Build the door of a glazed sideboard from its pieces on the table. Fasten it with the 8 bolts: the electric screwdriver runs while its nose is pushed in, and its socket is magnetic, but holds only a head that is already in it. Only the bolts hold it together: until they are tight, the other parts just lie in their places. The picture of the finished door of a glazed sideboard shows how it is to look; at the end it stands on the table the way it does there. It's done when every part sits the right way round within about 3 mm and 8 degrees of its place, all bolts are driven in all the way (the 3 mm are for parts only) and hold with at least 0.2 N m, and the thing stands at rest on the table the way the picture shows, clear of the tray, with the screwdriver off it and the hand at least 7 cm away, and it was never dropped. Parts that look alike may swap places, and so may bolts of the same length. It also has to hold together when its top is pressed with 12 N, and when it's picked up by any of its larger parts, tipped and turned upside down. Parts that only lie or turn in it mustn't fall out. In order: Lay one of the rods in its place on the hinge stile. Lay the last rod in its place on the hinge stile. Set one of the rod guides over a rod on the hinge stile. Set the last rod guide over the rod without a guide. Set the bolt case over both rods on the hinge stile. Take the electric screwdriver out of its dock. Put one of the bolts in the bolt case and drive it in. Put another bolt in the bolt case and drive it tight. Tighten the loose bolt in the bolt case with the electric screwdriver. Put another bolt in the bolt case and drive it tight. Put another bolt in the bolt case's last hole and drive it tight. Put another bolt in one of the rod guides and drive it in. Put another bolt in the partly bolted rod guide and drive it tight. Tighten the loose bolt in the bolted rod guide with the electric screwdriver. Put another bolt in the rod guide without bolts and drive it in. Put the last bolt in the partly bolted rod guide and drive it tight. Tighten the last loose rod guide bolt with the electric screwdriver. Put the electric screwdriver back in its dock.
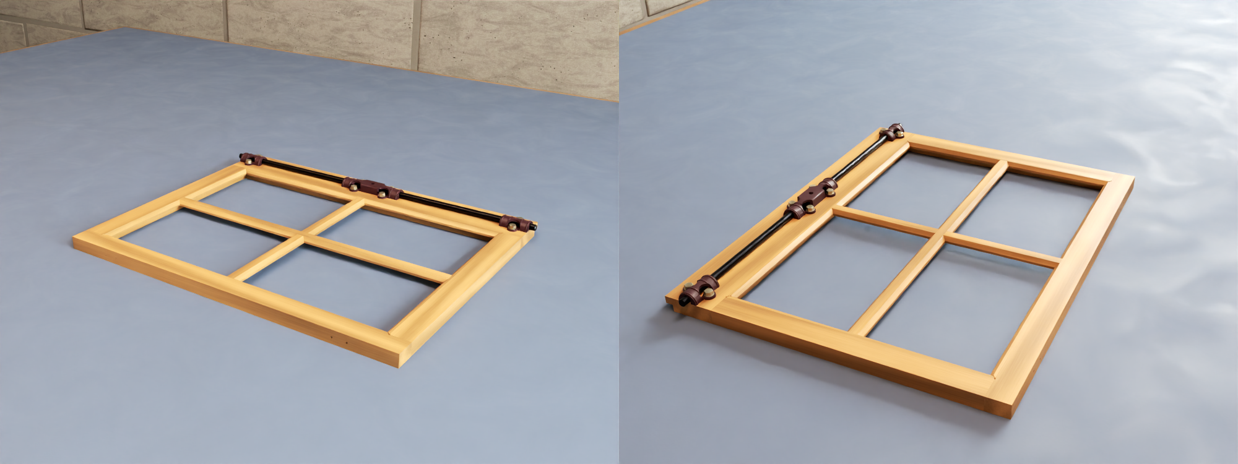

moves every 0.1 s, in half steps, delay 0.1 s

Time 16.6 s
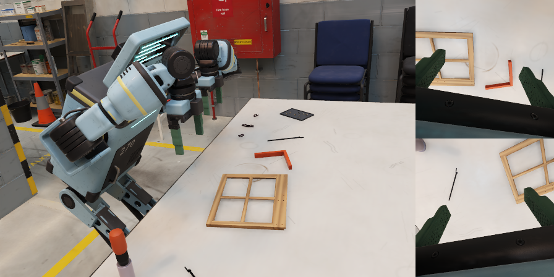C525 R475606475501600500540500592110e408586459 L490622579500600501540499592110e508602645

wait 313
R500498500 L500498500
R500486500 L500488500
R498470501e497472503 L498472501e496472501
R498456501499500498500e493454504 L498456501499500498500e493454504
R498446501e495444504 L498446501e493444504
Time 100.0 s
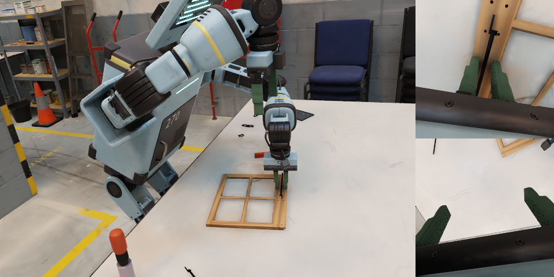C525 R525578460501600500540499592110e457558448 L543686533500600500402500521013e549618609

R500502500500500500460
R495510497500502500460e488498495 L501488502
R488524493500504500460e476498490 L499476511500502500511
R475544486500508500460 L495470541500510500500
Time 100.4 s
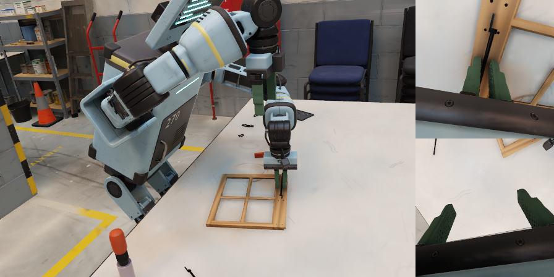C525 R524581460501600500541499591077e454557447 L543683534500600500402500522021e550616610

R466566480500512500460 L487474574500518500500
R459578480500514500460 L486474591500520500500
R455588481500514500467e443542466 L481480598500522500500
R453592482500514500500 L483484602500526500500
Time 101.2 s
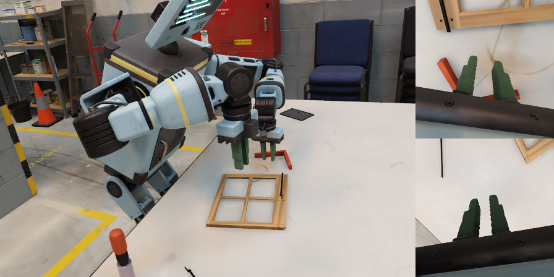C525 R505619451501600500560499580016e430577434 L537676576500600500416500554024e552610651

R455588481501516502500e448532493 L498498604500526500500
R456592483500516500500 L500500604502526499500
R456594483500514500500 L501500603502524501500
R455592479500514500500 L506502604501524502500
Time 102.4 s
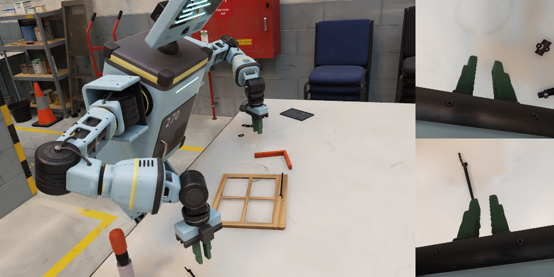C525 R475677438500600500584500555016e403595435 L532680645500600500455500589024e504592709

R478542487500508500500 L446520560501516502500e426478525
R489526489e498496501 L456518550501512502500
R489522497500502500500 L464518541500510500500e451488511
R499504496 L476510527500506500500
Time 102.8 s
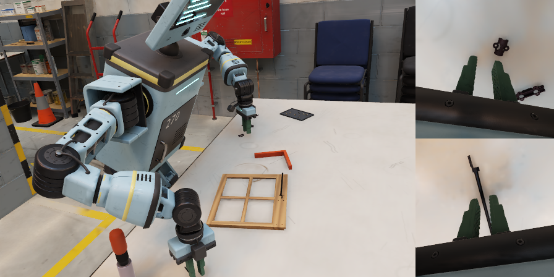C525 R471684436501600500586499552016e402594435 L522684657500600500465500594024e490587713

L485510514500504500500
hold
L499500502
hold
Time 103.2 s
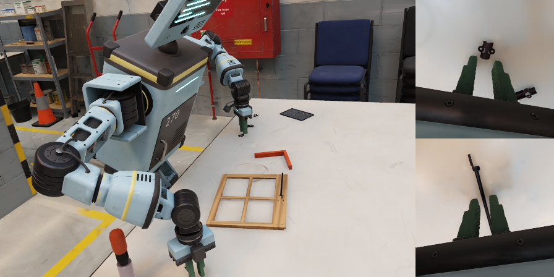C525 R471684436501600500586499551016e402594435 L520685659500600500466500594024e488586714

hold
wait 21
R500504500
R499506498
R498508499
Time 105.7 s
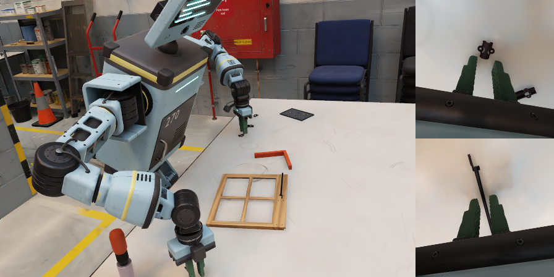C525 R471685436501600500586499551016e402594435 L520685659500600500466500594024e488586714

R498508499
R499508498
R501508498
R500508500
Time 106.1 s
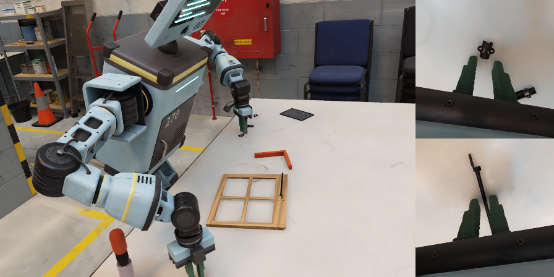C525 R471687436501600500586499551016e403595435 L520685659500600500466500594024e488586714

R501508502
hold
R500504500
R500504500
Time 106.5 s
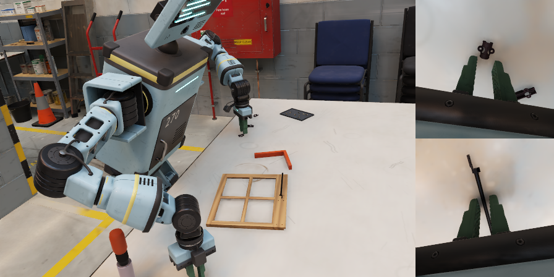C525 R471688436501600500586499551016e403595435 L520685659500600500466500594024e488586714

R500504500
R500504500
R500500500
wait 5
R500500500500500500495
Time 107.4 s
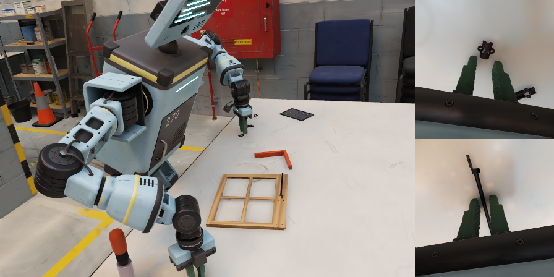C525 R471688436501600500586499551016e404595435 L520685659500600500466500594024e488586714

hold
R500500500500500500497
hold
R500500500500500500497
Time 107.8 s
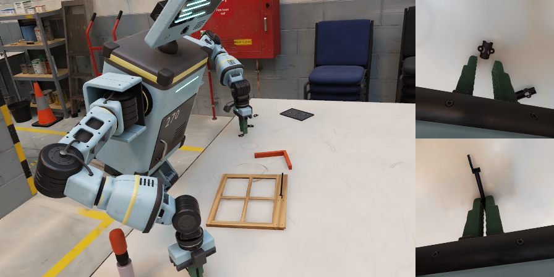C525 R471688436501600500586499551006e404595435 L520685659500600500466500594024e488586714

hold
hold
R500496500500500500505
R500490500
R500486500
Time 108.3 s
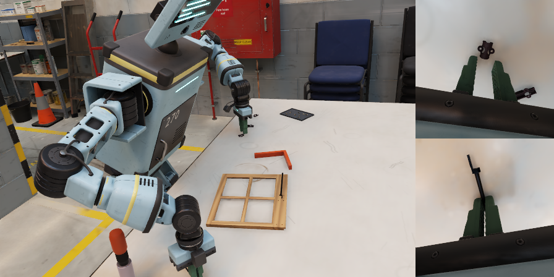C525 R471688436501600500586500551005e403595435 L520685659500600500466500594024e488586714

R499482498
R499484498
R502488499
R502492499
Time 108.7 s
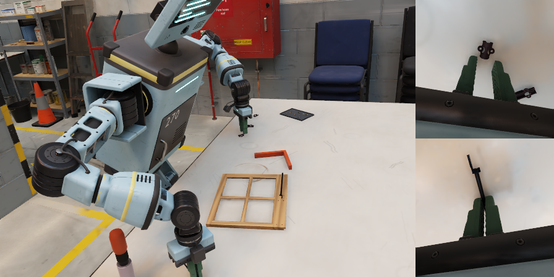C525 R471684436501600500586499551005e402594435 L520685659500600500466500594024e488586714

hold
R500500500
hold
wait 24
R503498503500502500500
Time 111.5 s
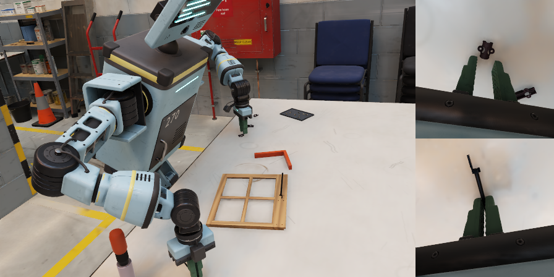C525 R471684436501600500586499551005e402594436 L520685659500600500466500594024e488586714

R509492510500504500500
R520484521500506500500
R537474537500512500500
R550470553500518500500
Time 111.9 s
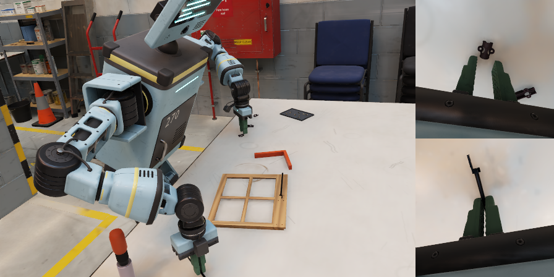C525 R476680441501600500589499546005e405594435 L520685659500600500466500594024e488586714

R562472566500520500500
R568478573501522502500
R570488574502522501500e588498495
R572496572502522499500
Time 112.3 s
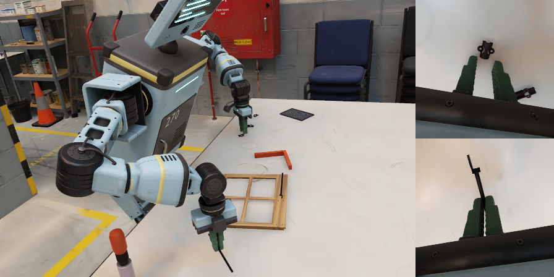C525 R490676456500600500595500531005e421595433 L520685659500600500466500594024e488586714

R572498572499524498500
R570500574500524500500
R572500574500522500500
R576502572499522498500e599506527
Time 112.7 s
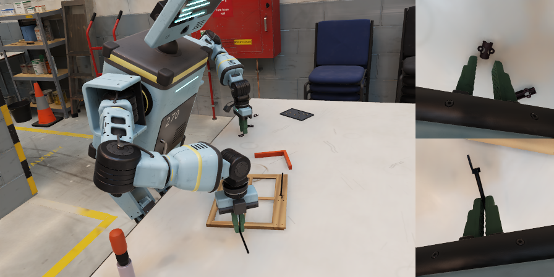C525 R506675472500600500599500514005e443597436 L520685659500600500466500594024e488586714

R573504571499524498500
R571502570502524499500
R568504573502522499500
R566508573499522498500
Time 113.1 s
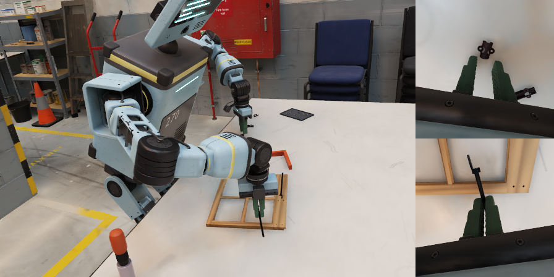C525 R522676488500600501600500496005e463599444 L520685659500600500466500594024e488586714

R560516567499520498500e574512550
R551522557500516500500
R541520545500514500500
R532516533499510498500
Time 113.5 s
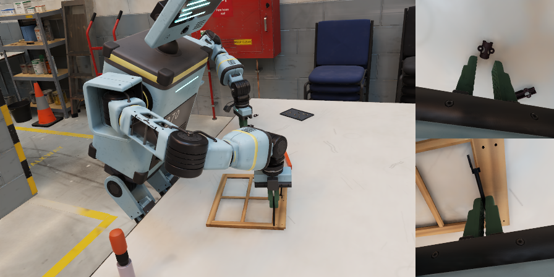C525 R534681501499600500598501482005e477602455 L520685659500600500466500594024e488586714

R522508519499506498500
R511504509500504500500
R505502505
hold
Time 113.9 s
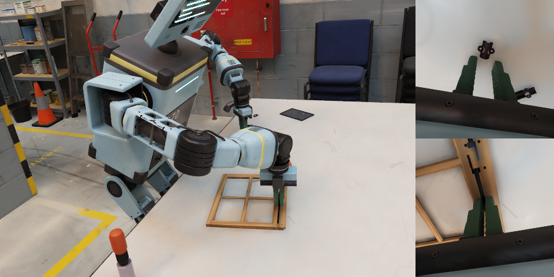C525 R537682504500600500598500479005e480604458 L520685659500600500466500594024e488586714

hold
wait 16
R500502500
R500504500
R499506498
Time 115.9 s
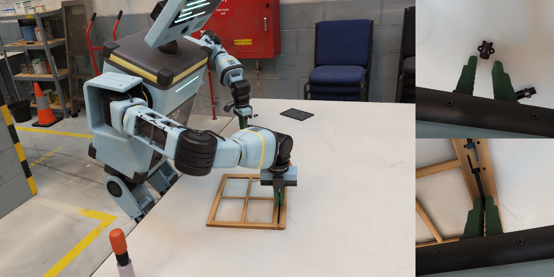C525 R537682504500600500598500479005e480604458 L520685659500600500466500594024e488586714

R501508496
R501508496
R502508499
R502508499
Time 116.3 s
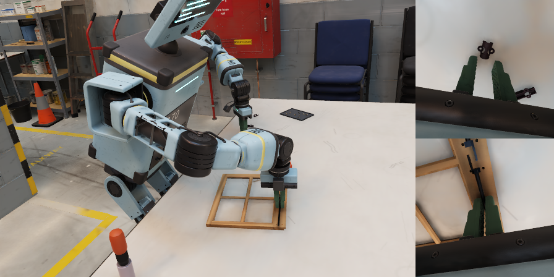C525 R537684504500600500598500479005e480605458 L520685659500600500466500594024e488586714

R502508499
R502506499
R500506500
R500504500
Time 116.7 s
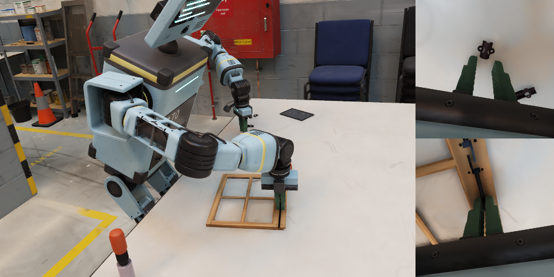C525 R537685504500600500598500479005e480606458 L520685659500600500466500594024e488586714

R500504500
R500500500
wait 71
R500500500500500500515
R500500500500500500508
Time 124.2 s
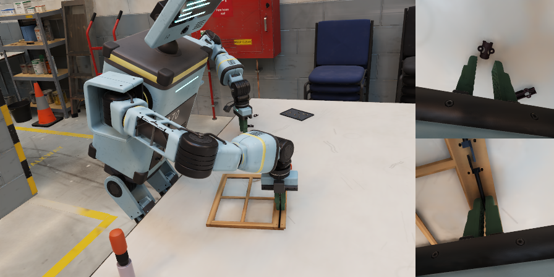C525 R537686504500600500598500479005e480606458 L520685659500600500466500594024e488586714

hold
hold
R500498500 L502500501
R500488500 L510500506
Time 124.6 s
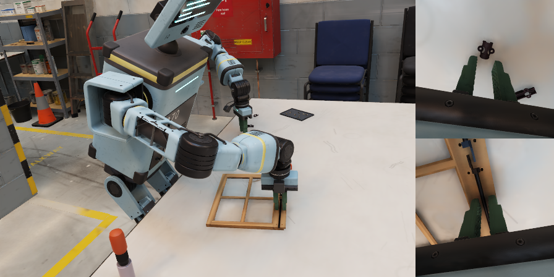C525 R537686504500600500598500479013e480606458 L520685659500600500466500594024e488586714

R496476495 L522500513
R479458485 L542498526
R458446474 L552498529
R437452461 L520498511
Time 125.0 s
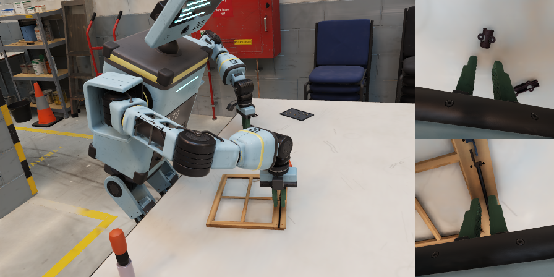C525 R534678501500600500598500479013e475601453 L527685663500600500466500594024e489586714

R424466450 L480498487
R422470449 L461498478
R427470452 L461498478
R436472457 L473500485
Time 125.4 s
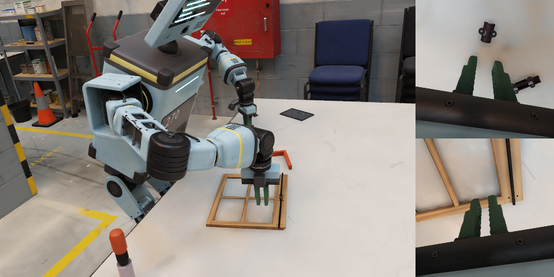C525 R518670491501600500598499479013e458596441 L523684660500600500466500594024e489585714

R448472460 L485500490
R457476466e447480479 L492500494
R467482472 Le496506501
R478488481
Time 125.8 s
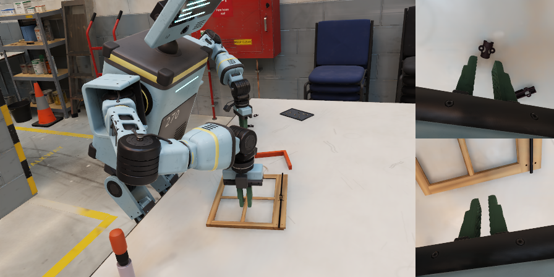C525 R507665482501600500598499479013e446592437 L520684658500600500466500594024e488586714

R487494489
R495496495
hold
R500500500
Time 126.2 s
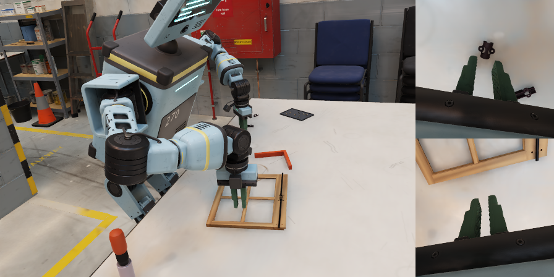C525 R504663480500600500598500479013e443592436 L520684659500600500466500594024e488586714

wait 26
L500502500
L500504500
L500508500
L500510500
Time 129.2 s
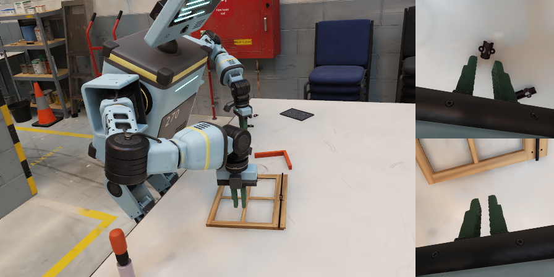C525 R504663480500600500598500479013e443592436 L520685659500600500466500594024e489586714

L500510500
L500508500
L500508500
L500508500
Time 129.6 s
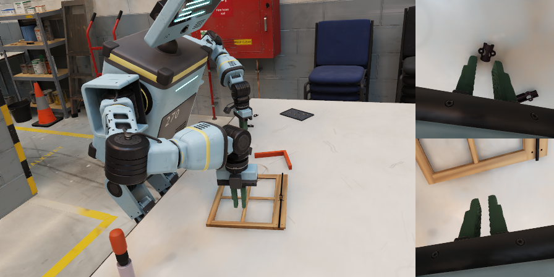C525 R504663480500600500598500479013e443592436 L520687658500600500466500594024e490587713

L501506502
L498504501
L498504501
L500504500
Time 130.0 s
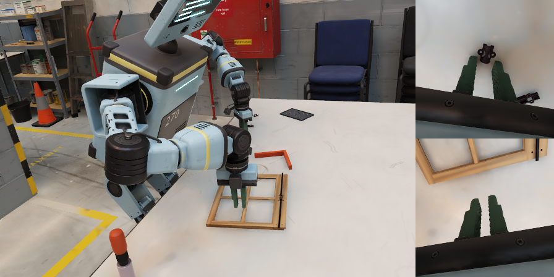C525 R504663480500600500598500479013e443592436 L520688659500600500466500594024e491587713

L502506499
L500500500
hold
hold
hold
